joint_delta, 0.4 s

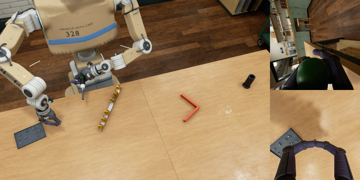R joints 102 31 -115 75 -72 13 78, 471 -317 51, 0 0 -100, 56 83 0, 0, tips 0 -7 129, 0 6 130. L joints 45 9 -68 97 -49 -6 43, 243 -152 68, -22 -88 -42, 9 41 -91, 0, tips 0 1 140, 0 19 72. Torso joints 426. Base. Camera 1150 -151 1131, -54 24 -81, 40 92 1

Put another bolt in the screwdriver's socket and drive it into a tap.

R534365480495517554527500t500506496i500489493 L498498500498498496497500t500494498i499470449 T503 B500500500
